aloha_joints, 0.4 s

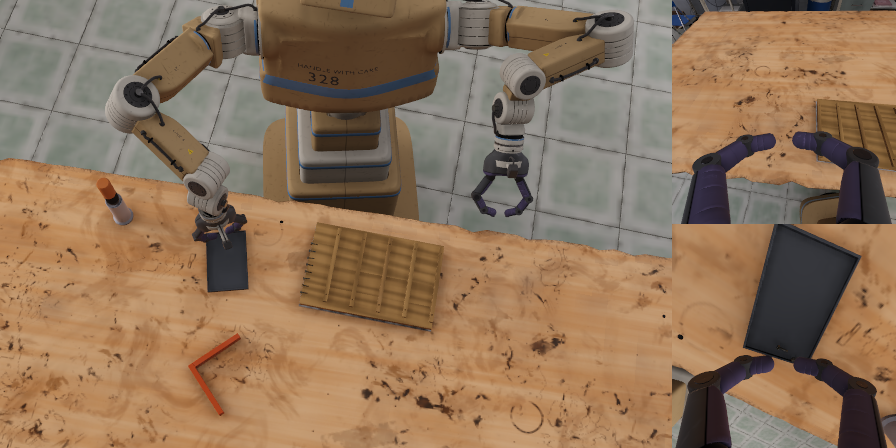R joints 118 40 -126 105 -66 13 -138, 399 -317 37, -1 1 -100, 33 -94 -1, 20, tips 0 -18 130, 0 18 131. L joints 141 56 -114 138 -70 -17 -105, 458 297 233, 74 -6 -67, -9 -100 0, 17, tips 0 17 130, 0 -16 130. Torso joints 379. Base. Camera 1052 -116 1742, -37 4 -93, 5 100 2
[2.462, 0.971, -1.983, 2.404, -1.216, -0.302, -1.834, 0.13, 0.000, 0.017, 0.130, 0.000, -0.016, 0.130, 2.062, 0.698, -2.200, 1.831, -1.156, 0.231, -2.402, 0.15, 0.000, -0.018, 0.130, 0.000, 0.018, 0.131, 0.379, 0.000, 0.000, 0.000]

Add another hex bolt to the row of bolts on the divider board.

[2.461, 0.971, -1.983, 2.404, -1.216, -0.302, -1.834, 0.13, 0.000, 0.017, 0.130, 0.000, -0.016, 0.130, 2.019, 0.698, -2.209, 1.826, -1.128, 0.194, -2.413, 0.16, 0.000, -0.018, 0.130, 0.000, 0.017, 0.131, 0.379, 0.000, 0.000, 0.000]
